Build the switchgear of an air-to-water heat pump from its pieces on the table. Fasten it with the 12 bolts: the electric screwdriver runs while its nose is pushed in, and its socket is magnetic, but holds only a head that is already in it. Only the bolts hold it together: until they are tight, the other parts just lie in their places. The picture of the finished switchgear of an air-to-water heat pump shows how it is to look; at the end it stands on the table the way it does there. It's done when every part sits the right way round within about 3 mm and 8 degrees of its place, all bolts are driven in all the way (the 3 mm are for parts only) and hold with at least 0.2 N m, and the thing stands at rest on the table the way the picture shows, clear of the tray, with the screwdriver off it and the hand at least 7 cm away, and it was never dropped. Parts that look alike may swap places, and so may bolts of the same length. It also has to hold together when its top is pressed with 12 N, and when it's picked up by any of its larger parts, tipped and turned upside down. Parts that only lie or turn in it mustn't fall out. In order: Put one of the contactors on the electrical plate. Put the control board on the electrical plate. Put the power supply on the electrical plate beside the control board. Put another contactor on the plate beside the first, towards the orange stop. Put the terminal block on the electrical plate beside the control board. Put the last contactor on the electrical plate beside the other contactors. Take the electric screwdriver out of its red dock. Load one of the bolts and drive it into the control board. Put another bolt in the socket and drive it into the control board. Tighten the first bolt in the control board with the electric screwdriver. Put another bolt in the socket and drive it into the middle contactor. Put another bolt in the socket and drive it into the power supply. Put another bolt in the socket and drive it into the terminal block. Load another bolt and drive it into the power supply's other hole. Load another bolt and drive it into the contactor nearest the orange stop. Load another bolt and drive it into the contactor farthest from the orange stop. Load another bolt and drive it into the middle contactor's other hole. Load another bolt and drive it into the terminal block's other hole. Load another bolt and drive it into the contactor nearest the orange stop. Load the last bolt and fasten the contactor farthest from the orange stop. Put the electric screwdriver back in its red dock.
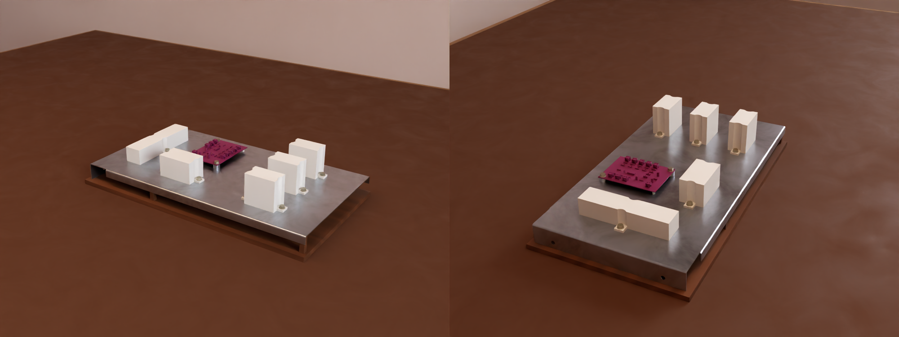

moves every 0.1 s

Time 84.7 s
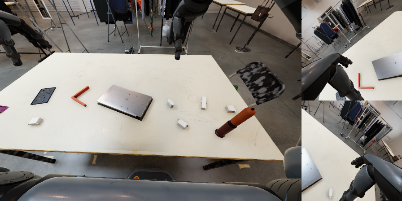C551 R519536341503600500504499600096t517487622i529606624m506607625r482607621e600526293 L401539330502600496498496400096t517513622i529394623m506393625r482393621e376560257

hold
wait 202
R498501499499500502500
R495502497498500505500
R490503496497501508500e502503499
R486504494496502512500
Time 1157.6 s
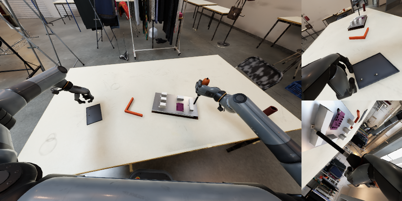C551 R578606369502500600400502502000t538558605i524537570m506536569r487533563e619590237 L386639357498595470414483453004t517468608i525440609m506456575r487460566e387562281

Ri499509486m503509489r501511491 L499513500
Ri499509486m503509489r501511491
Ri499509486m503509489r501511491
Ri499509487m503509489r501511491
Ri499509487m503509489r501511491
Ri499509486m503509489r501511491
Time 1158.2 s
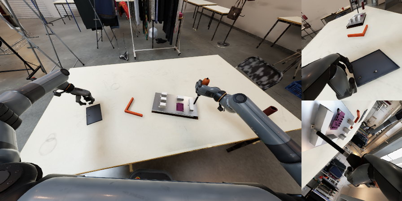C551 R578606369502500600400502502000t538558605i524537570m506536569r487533563e619590237 L385642357497595470413482453004t517468608i525440609m506456575r487460566e388564282

Ri499509486m503509489r501511491
Ri499509486m503509489r501511491
Ri499509486m503509489r501511491
Ri499509487m503509489r501511491
Ri499509487m503509489r501511491
Ri499509486m503509489r501511491
Ri499509486m503509489r501511491
Ri499509486m503509489r501511491
Ri499509487m503509489r501511491
Ri499509487m503509489r501511491
Ri499509486m503509489r501511491
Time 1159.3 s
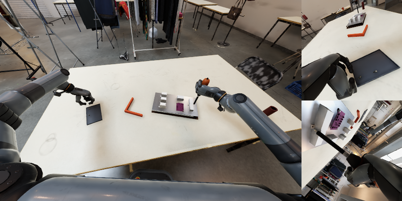C551 R578606369502500600400501502000t538558605i524537570m506536569r487533563e619590237 L385642357497595470413482453004t517468608i525440609m506456575r487460566e388564282

Ri499509486m503509489r501511491
Ri499509486m503509489r501511491
Ri499509486m503509489r501511491
Ri499509487m503509489r501511491
Ri499509487m503509489r501511491
Ri499509486m503509489r501511491
Ri499509486m503509489r501511491
Ri499509486m503509489r501511491
Ri499509486m503509489r501511491
Ri499509487m503509489r501511491
Ri499509487m503509489r501511491
Ri499509486m503509489r501511491
Ri499509486m503509489r501511491
Ri499509486m503509489r501511491
Ri499509487m503509489r501511491
Ri499509487m503509489r501511491
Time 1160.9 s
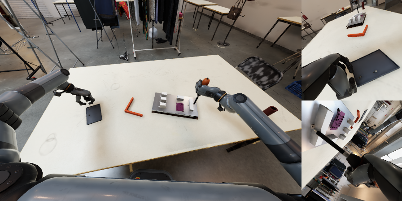C551 R578606369502500600400501502000t538558605i524537570m506536569r487533563e619590237 L385642357497595470413482453004t517468608i525440609m506456575r487460566e388564282

Ri499509486m503509489r501511491
Ri499509486m503509489r501511491
Ri499509486m503509489r501511491
Ri499509486m503509489r501511491
Ri499509487m503509489r501511491
Ri499509487m503509489r501511491
Ri499509486m503509489r501511491
Ri499509486m503509489r501511491
Ri499509486m503509489r501511491
Ri499509486m503509489r501511491
Ri499509487m503509489r501511491
Ri499509487m503509489r501511491
Ri499509486m503509489r501511491
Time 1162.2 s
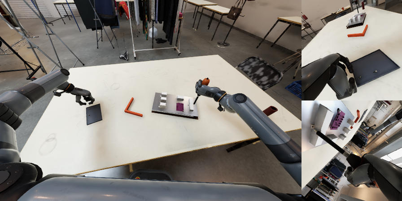C551 R578606369502500600400501502000t538558605i524537570m506536569r487533563e619590237 L385642357497595470413482453004t517468608i525440609m506456575r487460566e388564282

Ri499509486m503509489r501511491
Ri499509486m503509489r501511491
Ri499509486m503509489r501511491
R500500499i499509487m503509489r501511491 L500501499
R500501498i499509487m503509489r501511491e501500498 L501503498500499500500
R499503496i499509486m503509489r501511491e500502497 L502506495500498500500e497498497
R499503497500500501500i499509486m503509489r501511491e499502498 L503509493500497500500
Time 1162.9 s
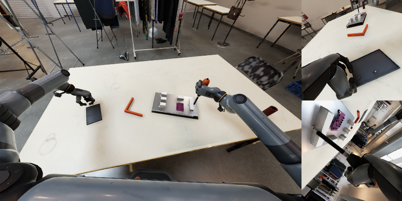C551 R578607368502500600400501502000t538558605i524537570m506536569r487533563e619591236 L386644356497595470414482452004t517468608i525440609m506456575r487460566e387563281

R499503499i499509486m503509489r501511491 L505511492500496500500
R499503500i499509487m503509489r501511491 L504511494500497500500
Ri499509487m503509489r501511491 L501508497
R499500500i499509486m503509489r501511491 L500507499
R499500501i499509486m503509489r501511491 L500507500
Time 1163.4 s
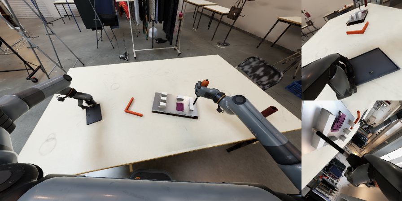C551 R577608368502499600400501502000t538558605i524537570m506536569r487533563e618592236 L387649353498595470416482449004t517468608i525440609m506456575r487460566e386564279

R499500501i499509486m503509489r501511491 L500505500
R499500501i499509487m503509489r501511491 L500504500
R498500501i499509487m503509489r501511491 Li500499501
R497499501i499509487m503509489r501511491
R498499501i499509487m503509489r501511491 Li500498502
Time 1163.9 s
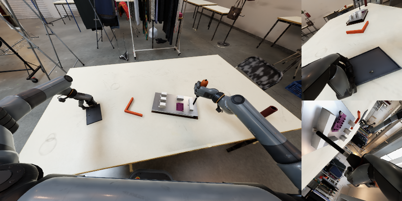C551 R577608369502500600400501502000t538558605i524537569m506536569r487533563e618592237 L387650354498595470416482449004t517468607i525441608m506456575r487460566e386565280

Ri499509487m503509489r501511491 Lt500497500i500501502
R500501499i499509487m503509489r501511490 Lt500495500i500503501
R500502498i499509487m503509489r501511490 Lt500495500i500504501
R500501499i499509486m503509489r501511491 Lt500496500i500504501
Ri499509486m503510489r501511491 Lt500497500i500503501
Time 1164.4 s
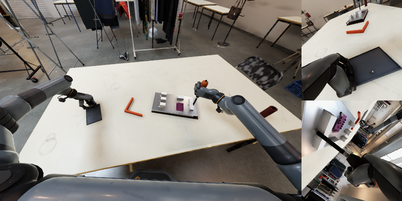C551 R577609369502499600400501502000t538558605i524537569m506536569r487533563e617593236 L387650354498595470416482449000t517463607i525445608m506456575r487460566e386565279

Ri499509487m503510489r501511491 Lt500497500i500504501
Ri499509487m503509489r501511491 Lt500497500
Ri499509487m503509489r501511491 L499500499t500499501i500500501
Ri499509487m503509489r501511491 L499498500t500499499i500501499m500500499
Ri499509487m503509489r501511491 L499494500t501498498i500503498m500500497r500500497
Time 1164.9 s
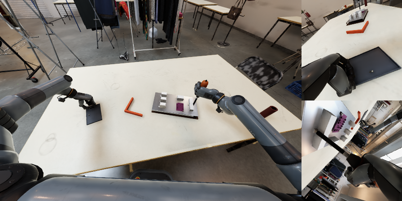C551 R577609369502500600400501502000t538558605i524537569m506536569r487533563e617593236 L387650354498595470416482449000t517461608i524448609m506456575r487460566e386565279

Ri499509487m503509489r501511491 L499489501
Ri499509487m503509489r501511491 L500485500t501496498i500504498m500500497r500500497
R500499499i499509486m503509489r501511491 L500484500m500500497r500500497
Ri499509486m503509489r501511491 L500487499m500500497r500500497
Ri499509487m503509489r501511491 L499491499m500500497r500500497
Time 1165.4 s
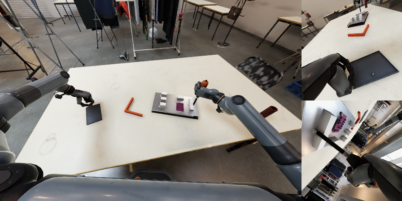C551 R577609369502499600400501502000t538558605i524537569m506536569r487533563e617593236 L387643354498595470416482449000t517460607i524449609m506456570r487460561e385561277

Ri499509487m503509489r501511491 L499495499m500500497r500499498
Ri499509487m503509489r501511491 Lm500500497r500499498
Ri499509487m503509489r501511491 Lt501498499
Ri499509486m503509489r501511491 Lm500499498r500499499
Ri499509486m503509489r501511491 L500500500
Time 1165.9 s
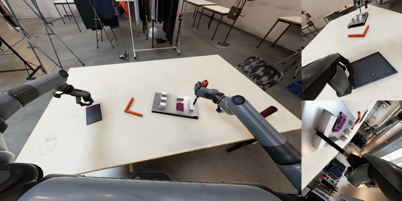C551 R577609368502499600400501502000t538558605i524537569m506536569r487533563e617593236 L387641354498595470416482449000t517460607i524449609m506456565r487458558e384561277

Ri499509487m503509489r501511491
Ri499509487m503509489r501511491
Ri499509487m503509489r501511491
Ri499509487m503509489r501511491
Ri499509487m503509489r501511491
Ri499509486m503509489r501511491
Ri499509486m503509489r501511491 Lt501498500
Ri499509487m503509489r501511491
Ri499509487m503510489r501511491
Ri499509487m503510489r501511491
Ri499509487m503509489r501511491
Ri499509487m503509489r501511491
Ri499509487m503509489r501511491 Li500504497
Ri499509486m503509489r501511491
Ri499509486m503509489r501511491
Ri499509487m503509489r501511491
Ri499509487m503509489r501511491
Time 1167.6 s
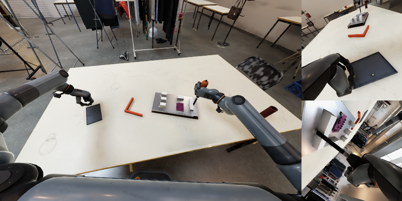C551 R577609368502499600400501502000t538558605i524537569m506536569r487533563e617593236 L387641354498595470416482449000t517460607i524449609m506455565r487458558e384561277

Ri499509487m503509489r501511491
Ri499509487m503509489r501511491
Ri499509487m503509489r501511491
Ri499509487m503509489r501511491
Ri499509486m503509489r501511491
Ri499509486m503509489r501511491
Ri499509487m503509489r501511491 L500498500
R499501500i499509487m503509489r501511491 L499494500
R499503501i499509487m503509489r501511491 L499487499
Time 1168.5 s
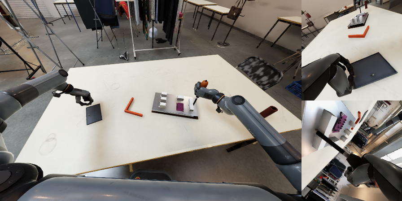C551 R577609369502499600400501502000t538558605i524537569m506536569r487533563e617593236 L387640354498595470416482449000t517460607i524449609m506455565r487458558e384560277

R500503501i499509487m503509489r501511491 L500478499
R500504500i499509487m503509489r501511491 L506473499500499499500
R500505500i499509487m503509489r501511491 L520476501500497496500e494485492
R500505500i499509487m503509489r501511491e498503499 L533484504501495494500
R500505500i499509487m503509489r501511491 L543494507502494492500
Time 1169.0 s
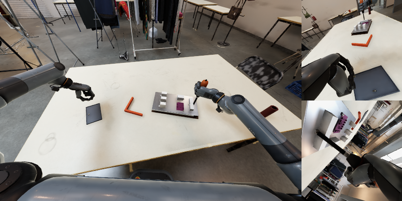C551 R577610369502500600400501502000t538558605i524537570m506536569r487533563e618593237 L397628355505596472418488444000t517460607i524449609m506455565r487458558e382553274

Ri499509486m503509489r501511491 L549503508502493491500
Ri499509486m503509489r501511491 L551508505502493490500
Ri499509487m503509489r501511491 L551504505502492490500
R500505499i499509487m503509489r501511491 L553503503502491489500
Ri499509487m503509489r501511491 L554502501501491488500
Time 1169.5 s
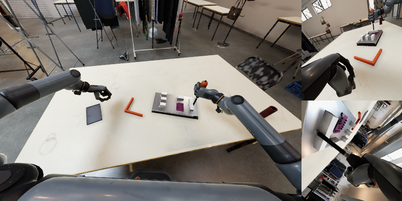C551 R577610369502500600400501502000t538558605i524537570m506536569r487533563e617593237 L427632357527594477427505432000t517460607i524449609m506455565r487458558e381556273

Ri499509486m503509489r501511491 L551501501501491488500
Ri499509486m503509489r501511491 L549499501500490488500
Ri499509487m503509489r501511491 L547498499500489487500
Ri499509487m503509489r501511491 L547496497500488486500e500505499
Ri499509487m503509489r501511491 L547496496499487485500
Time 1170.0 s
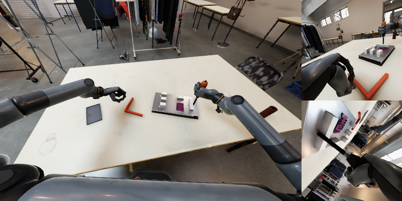C551 R577610369502500600400501502000t538558605i524537570m506536569r487533563e617593237 L455630356552584485445520419000t517460607i524449609m506455565r487458558e382559273

Ri499509486m503509489r501511491 L548494496498487484500
R500505500i499509486m503509489r501511491 L549493496497486483500
Ri499509487m503509489r501511491 L550490496496484481500
Ri499509487m503509489r501511491 L550487495495481479500
Ri499509487m503509489r501511491 L548485495494479477500e509509513
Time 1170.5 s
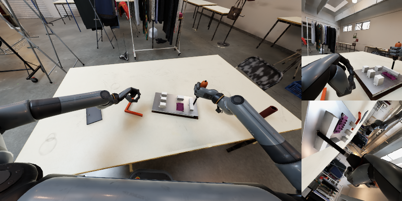C551 R577610369502500600400501502000t538558605i524537570m506536569r487533563e617593237 L484624354581559500480527406000t517460607i524449609m506455565r487458558e384561277

Ri499509486m503509489r501511491 L542484496493477475500
Ri499509486m503509489r501511491 L536485496491475473500
Ri499509487m503509489r501511491 L527486496490474472500e513537499
Ri499509487m503509489r501511491 L517490495489474472500
Ri499509487m503509489r501511491 L508495495489474473500
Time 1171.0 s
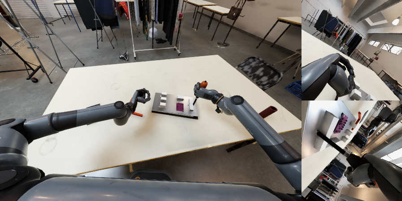C551 R577611369502500600400501502000t538558605i524537570m506536569r487533563e617593237 L501616352592517535535505406000t517460607i524449609m506455565r487458558e390578278

Ri499509486m503509489r501511491 L500501495489474473500
Ri499509486m503509489r501511491 L491506495489473473500
Ri499509487m503509489r501511491 L485512493488473473500
Ri499509487m503509489r501511491 L480518491488473475500e519537477
R500504500i499509487m503509489r501511490 L478522491489474477500
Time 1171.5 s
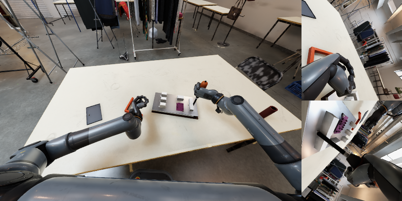C551 R577611369502500600400501502000t538558605i524537570m506536569r487533563e617593237 L495618350565490575567461437000t517460607i524449609m506455565r487458558e400600267

Ri499509486m503509489r502511490 L478522491491478480500
R500504500i499509486m503509489r502511491 L480519492493482484500
Ri499509487m503509489r501511491 L486514495495487489500
R500505499i499509486m503509489r502511490 L492508498497492493500
Ri499509486m503509489r502511490 L497504500
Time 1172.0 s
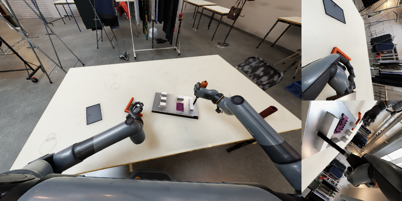C551 R577611369502500600400501502000t538558605i524537570m506537569r487533563e617594237 L487625348542486590568440459000t517460607i524449609m506455565r487458558e406609258

R500504500i499509486m503509489r502511490
Ri499509486m503509489r502511491
Ri499509487m503509489r502511491
Ri499509487m503509489r502511491 L500500500499500500500
Ri499509486m503509489r502511490
Ri499509486m503509489r502511490
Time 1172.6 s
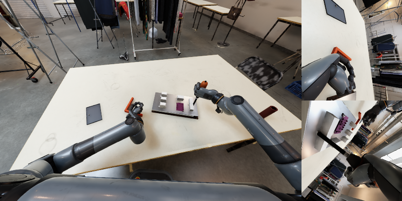C551 R577611369502501600400501502000t538558605i524537570m506537569r487533563e617593237 L487625348542487590568439459000t517460607i524449609m506455565r487458558e406609258

Ri499509486m503509489r502511490
Ri499509487m503509489r502511491
Ri499509487m503509489r502511491
Ri499509486m503509488r502511491
R500502499i499509486m503509488r502511491
R499494499i499509486m503509489r502511491
R499487499i499509486m503509489r502511491
R499488499i499509486m503509489r502511491
R499493498i499509487m503509489r502511491
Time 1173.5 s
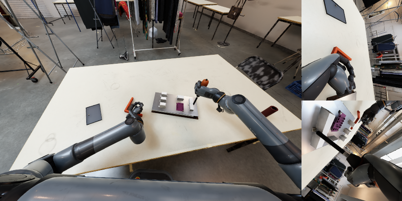C551 R577607369502500600400501502000t538558605i524537569m506536569r487533563e618591236 L487625348542487590568439459000t517460607i524449609m506455565r487458558e406609258

Ri499509487m503509489r502511491
Ri499509487m503509489r502511491
Ri499509486m503509489r502511490
Ri499509486m503509489r502511490
Ri499509487m503509489r502511491
Ri499509487m503509489r502511491
Ri499509487m503509489r502511491
Ri499509486m503509489r502511491
Ri499509486m503509489r502511491
Ri499509487m503509489r502511491
Ri499509487m503509489r502511491
Ri499509487m503509489r502511491
Ri499509486m503509489r502511491
Ri499509486m503509489r502511491
Ri499509487m503509489r502511491
Ri499509487m503509489r502511491
Ri499509487m503509489r502511491
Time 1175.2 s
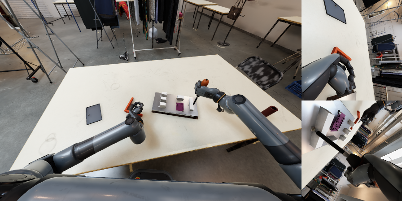C551 R577607369502500600400501502000t538558605i524537569m506536569r487533563e618591236 L487625348542487590568439459000t517460607i524449609m506455565r487458558e406609258

Ri499509486m503509489r502511490
Ri499509486m503509489r502511490
Ri499509486m503509489r502511491
Ri499509487m503509489r502511491
Ri499509487m503509489r502511491
Ri499509487m503509489r502511491
Ri499509486m503509489r502511491
Ri499509486m503509489r502511491
Ri499509487m503509489r502511491
Ri499509487m503509489r502511491
Ri499509486m503509489r502511491
Ri499509486m503509489r502511491
Ri499509486m503509489r502511491
Ri499509487m503509489r502511491
Ri499509487m503509489r502511491
Ri499509487m503509489r502511490
Ri499509486m503509489r502511490
Ri499509486m503509489r502511491
Ri499509487m503509489r502511491
Ri499509487m503510489r502511491
Ri499509487m503509489r502511491
Ri499509486m503509489r502511491
Ri499509486m503509489r502511491
Ri499509486m503509489r502511491
Ri499509487m503509489r502511491
Ri499509487m503509489r502511491
Ri499509486m503509489r502511490
Ri499509486m503509489r502511490
Ri499509487m503509489r502511491
Ri499509487m503510489r502511491
Ri499509487m503509489r502511491
Ri499509486m503509489r502511491
Ri499509486m503509489r502511491
Ri499509486m503509489r502511491
Ri499509487m503509489r502511491
Ri499509487m503509489r502511491
Ri499509486m503509489r502511490
Ri499509486m503509489r502511490
Ri499509486m503509489r502511491
R500497500i499509487m503509489r502511491
R500492499i499509487m503509489r502511491e506490501
R500483499i499509487m503509489r502511491
